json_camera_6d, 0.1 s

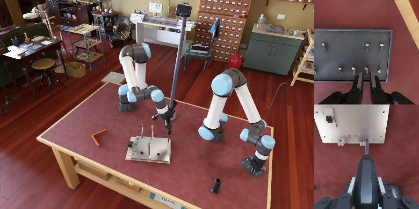R 87 153 1504, 31 77 55, 9 -60 79, 32. L 660 442 1433, -2 79 61, 52 53 -67, 10. Camera 1252, 2 -79 -61
{"right": {"position": [0.087, 0.153, 1.504], "rotation": [-0.945, 0.198, 0.259, 0.092, -0.601, 0.794], "gripper": 0.032}, "left": {"position": [0.660, 0.442, 1.433], "rotation": [0.854, -0.305, 0.422, 0.520, 0.527, -0.672], "gripper": 0.010}}

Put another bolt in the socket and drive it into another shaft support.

{"right": {"position": [0.087, 0.156, 1.506], "rotation": [-0.945, 0.199, 0.260, 0.092, -0.600, 0.795], "gripper": 0.022}, "left": {"position": [0.660, 0.442, 1.433], "rotation": [0.854, -0.305, 0.422, 0.520, 0.527, -0.672], "gripper": 0.010}}
